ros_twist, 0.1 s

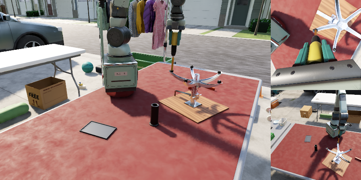R 291 -197 362, 0 -1 -100, 87 -50 0, 34. Camera -134 -1239 548, 18 90 -40, 98 -19 1

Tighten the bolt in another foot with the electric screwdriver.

twist: {linear: {x: 0.000, y: 0.000, z: 0.000}, angular: {x: 0.00, y: 0.00, z: 0.00}}
gripper: {position: 0.000}
